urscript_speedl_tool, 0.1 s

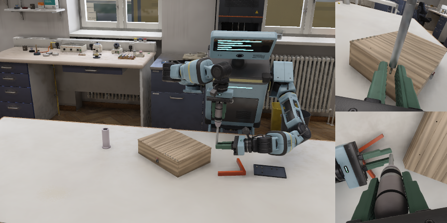R 236 596 1477, 0 100 1, -97 0 25, 33. L 244 749 1476, -96 15 25, 25 -1 97, 13. Base. Camera 1643, 0 37 93, 100 -1 0

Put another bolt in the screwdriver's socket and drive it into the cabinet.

speedl(in_tool([0.002, 0.012, -0.060, 0.00, 0.00, 0.00]), a=5) # right
rq_move(255) # right
speedl(in_tool([-0.008, 0.009, -0.070, 0.05, -0.26, -0.27]), a=5) # left
rq_move(224) # left
set_base([0.000, 0.000, 0.00])
